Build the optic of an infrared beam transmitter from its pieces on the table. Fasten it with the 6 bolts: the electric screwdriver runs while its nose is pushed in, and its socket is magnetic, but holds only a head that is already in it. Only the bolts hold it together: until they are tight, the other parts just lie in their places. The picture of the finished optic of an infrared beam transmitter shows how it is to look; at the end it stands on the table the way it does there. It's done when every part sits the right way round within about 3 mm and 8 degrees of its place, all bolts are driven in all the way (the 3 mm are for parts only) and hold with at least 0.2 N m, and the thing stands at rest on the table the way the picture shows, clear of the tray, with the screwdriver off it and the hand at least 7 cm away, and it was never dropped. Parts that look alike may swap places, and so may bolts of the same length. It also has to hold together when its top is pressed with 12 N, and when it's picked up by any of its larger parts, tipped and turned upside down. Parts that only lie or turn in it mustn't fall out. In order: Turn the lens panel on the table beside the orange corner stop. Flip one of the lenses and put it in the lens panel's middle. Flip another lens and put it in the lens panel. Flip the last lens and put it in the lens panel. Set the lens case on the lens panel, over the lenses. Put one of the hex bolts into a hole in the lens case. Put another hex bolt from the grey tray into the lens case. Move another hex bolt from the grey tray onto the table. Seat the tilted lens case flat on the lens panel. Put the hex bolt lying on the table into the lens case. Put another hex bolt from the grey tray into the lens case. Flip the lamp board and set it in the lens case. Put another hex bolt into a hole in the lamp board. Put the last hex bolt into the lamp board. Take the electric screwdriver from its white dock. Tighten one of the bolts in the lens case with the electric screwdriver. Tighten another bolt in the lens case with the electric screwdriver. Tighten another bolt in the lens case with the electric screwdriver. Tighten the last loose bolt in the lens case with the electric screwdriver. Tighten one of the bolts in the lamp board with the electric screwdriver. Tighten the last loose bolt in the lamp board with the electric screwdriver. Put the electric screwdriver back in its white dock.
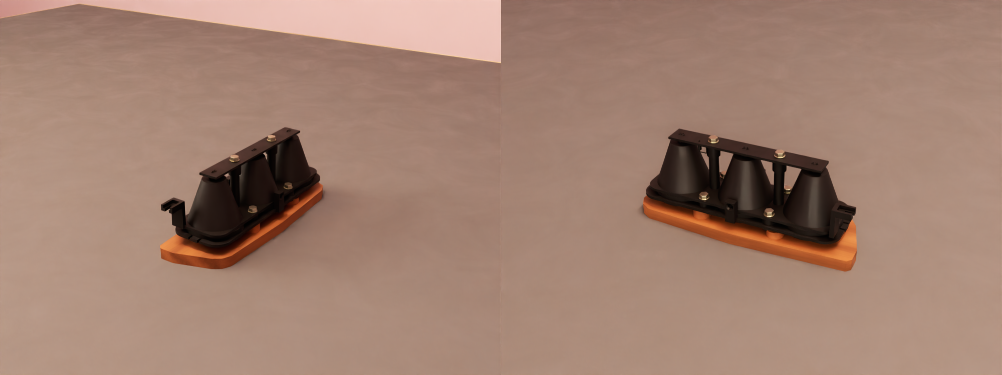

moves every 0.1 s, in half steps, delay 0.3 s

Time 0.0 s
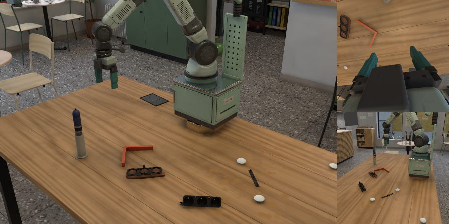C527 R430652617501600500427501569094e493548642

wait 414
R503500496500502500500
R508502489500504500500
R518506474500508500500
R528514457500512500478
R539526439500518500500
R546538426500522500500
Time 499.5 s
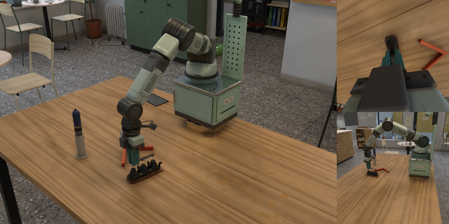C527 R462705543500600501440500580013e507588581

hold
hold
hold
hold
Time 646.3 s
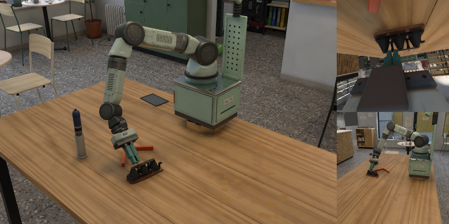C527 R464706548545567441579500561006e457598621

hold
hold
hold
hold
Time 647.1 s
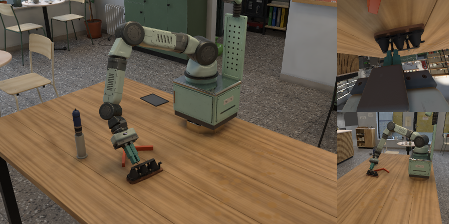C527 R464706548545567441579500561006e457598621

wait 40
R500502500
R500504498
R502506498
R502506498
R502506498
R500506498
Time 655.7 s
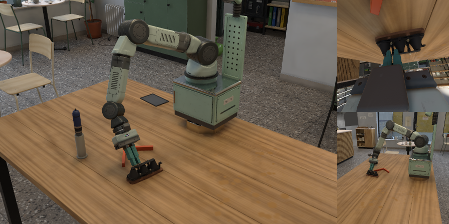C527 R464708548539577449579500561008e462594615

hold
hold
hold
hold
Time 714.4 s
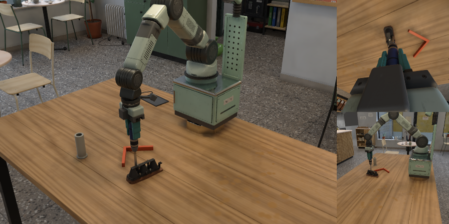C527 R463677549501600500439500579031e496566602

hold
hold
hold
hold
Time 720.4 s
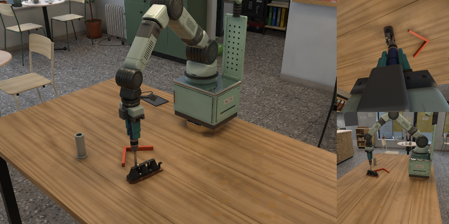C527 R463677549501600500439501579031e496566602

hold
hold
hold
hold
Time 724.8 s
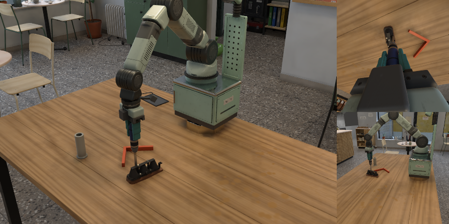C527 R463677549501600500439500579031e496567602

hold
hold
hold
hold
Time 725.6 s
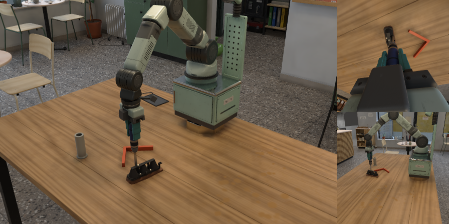C527 R463677549501600500439500579031e496567602

hold
hold
hold
hold
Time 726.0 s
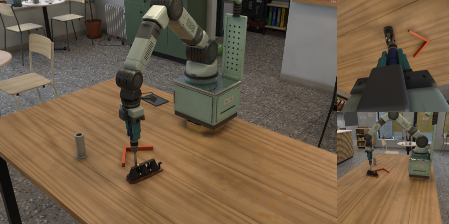C527 R463677549501600500439500579031e496567602

hold
hold
hold
hold
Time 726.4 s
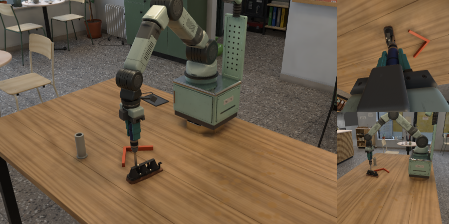C527 R463677549501600500439500579031e496567602

hold
hold
hold
hold
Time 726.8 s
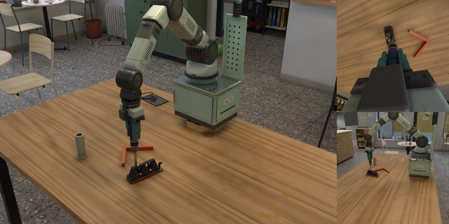C527 R463677549501600500439500579031e496567602

hold
hold
hold
hold
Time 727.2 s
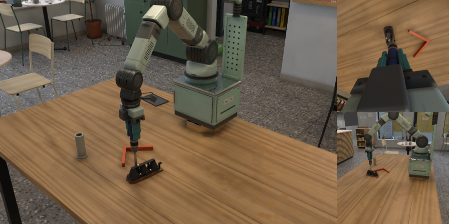C527 R463677549501600500439500579031e496567602

hold
hold
hold
hold
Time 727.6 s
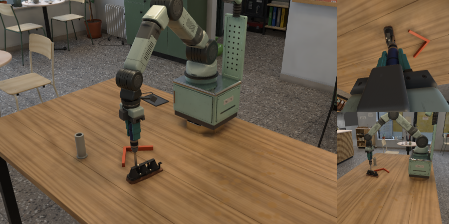C527 R463677549501600500439500579031e496567602

hold
hold
hold
R504502503498500502500
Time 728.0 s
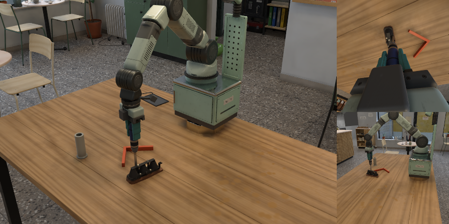C527 R463677549501600500439500579031e496567602

R509500507495500507500
R518500515490500513500
R526502520485500518500
R529506524483500522500
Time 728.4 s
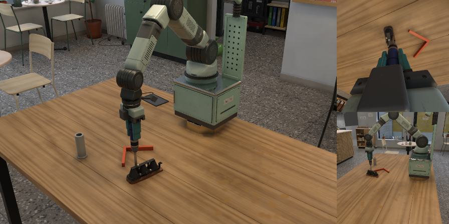C527 R463677549501600500439500579031e496567602

R531508524485500524500
R529510524485500522500
R529512524485500522500
R529514524485500522500
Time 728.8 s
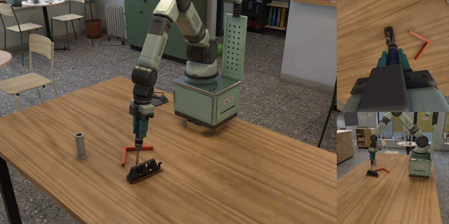C527 R469678553486598489439501579031e504560605

R527514522487500520500
R522512517490500515500
R513506510495502507500
R505500505
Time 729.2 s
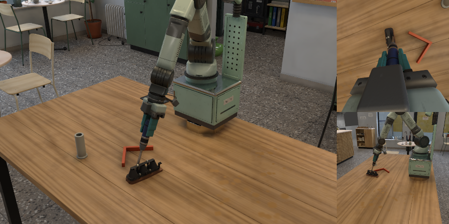C527 R475680558469592476439500579031e519556604

R499494504
R493490505
R491490507
R493492509
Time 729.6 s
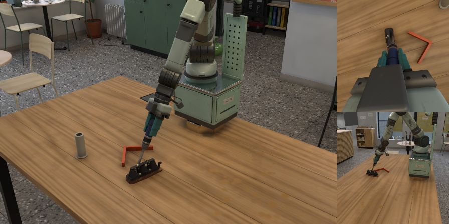C527 R477681560465589473439500580031e529557600

R495494507
R497496504
hold
hold
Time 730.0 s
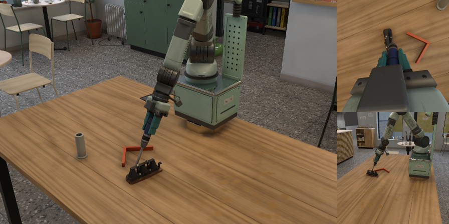C527 R476679561465590473439500580031e528555602

hold
hold
hold
hold
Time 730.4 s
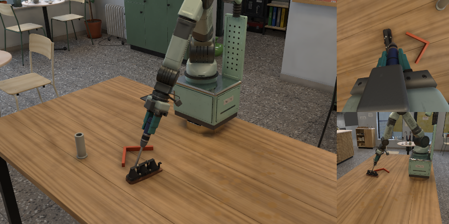C527 R476679562465590473439500580031e527555603

hold
hold
hold
hold
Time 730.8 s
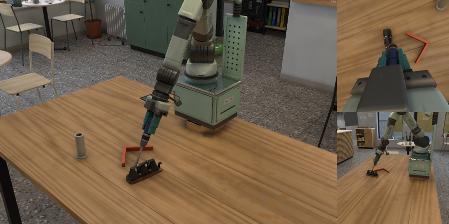C527 R476679562465590473439500580031e527555603

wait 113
R498496500
R495488495503500496500
R489476490507500491500
R478458483512500483500
R475446478517500478500
R477444473517500476500
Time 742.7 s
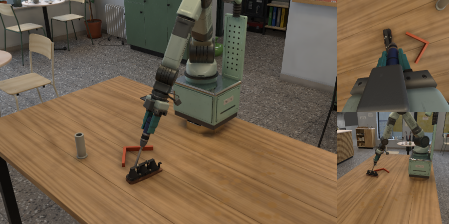C527 R475678561467591475439500580031e526555604

R492456471517500476500
R508472473515500478500
R522486475513500482500
R526494475512500483500
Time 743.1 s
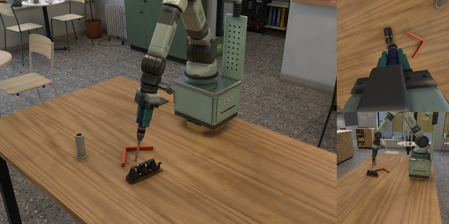C527 R471668556481597486440500580031e513551612

R525496477512500483500
R519498482510500487500
R512500489505500493500
R507500495503500496500
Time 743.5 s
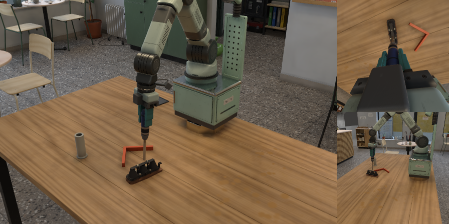C527 R475665551495600496440500580031e508554610

hold
hold
hold
hold
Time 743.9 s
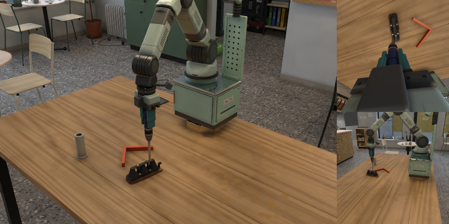C527 R477665549500600500440500580031e507557607

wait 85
R500506500
R500518498
R500534498
R502544498
R502542498
R500526498
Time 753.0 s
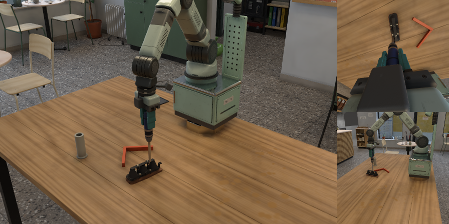C527 R477667549500600500440500580031e506558607

R500514500
R500508500
R498504500
R498502502
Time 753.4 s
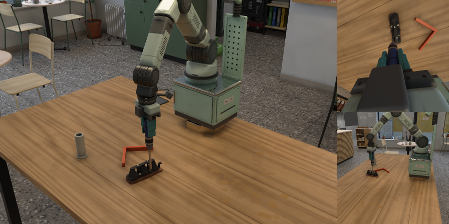C527 R478675549500600500440500580031e504561603

R497502504
R497502504
R496502503
R496504503
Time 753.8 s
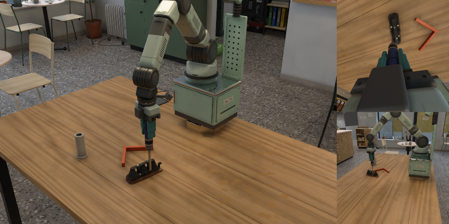C527 R477676549500600500440500580031e504562603

hold
hold
R500502500
hold
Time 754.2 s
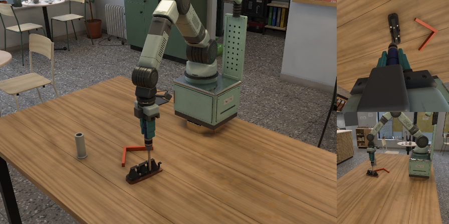C527 R477676549501600500440501580031e503562603

hold
R500504500
hold
R500506500
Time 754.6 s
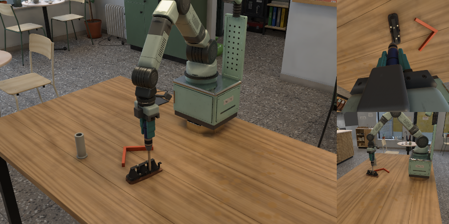C527 R477676549501600500440501580031e504562603

hold
hold
hold
hold
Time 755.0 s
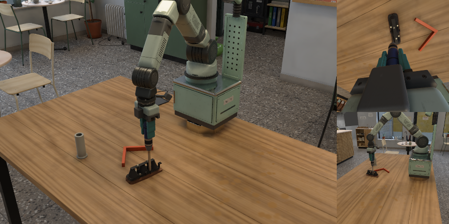C527 R477676549501600500440501580031e504562603

hold
hold
hold
hold
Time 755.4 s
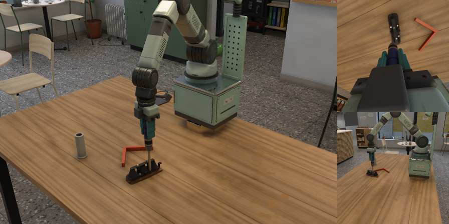C527 R477676549501600500440500580031e504562603

hold
hold
hold
hold
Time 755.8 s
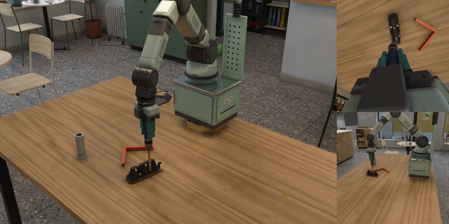C527 R477676549501600500440500580031e504562603

hold
hold
hold
hold
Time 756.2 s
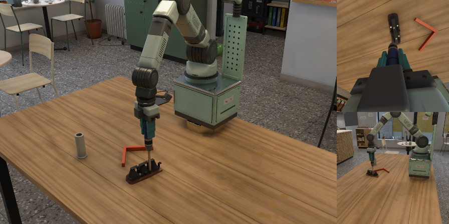C527 R477676549501600500440500580031e504562603

hold
hold
hold
hold
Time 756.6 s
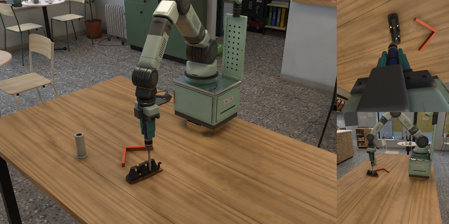C527 R477676549501600500440500580031e504562603

hold
hold
hold
hold
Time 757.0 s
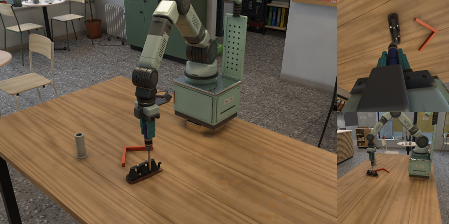C527 R477676549501600500440500580031e504562603

hold
hold
hold
hold
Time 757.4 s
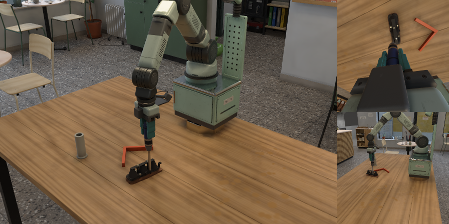C527 R477676549501600500440500580031e504562603

hold
hold
hold
hold
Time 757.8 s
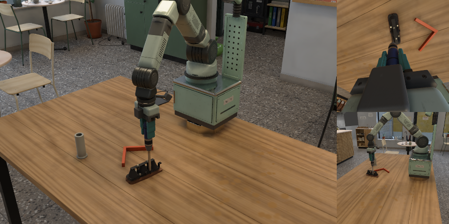C527 R477676549501600500440500580031e504562603

hold
hold
hold
hold
